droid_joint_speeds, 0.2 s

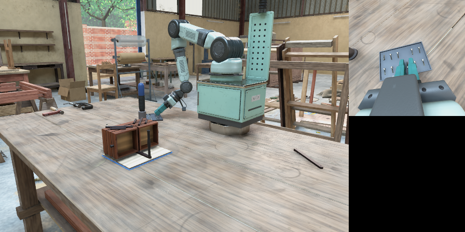R joints 96 66 -2 130 -51 -60 -15, 90 -432 27, 60 -48 -64, -62 -78 0, 12. Camera 1030 668 389, -68 -69 -26, -71 70 -1

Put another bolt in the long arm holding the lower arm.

[0.00, 0.06, 0.00, -0.04, 0.01, -0.01, -0.01, 0.87]
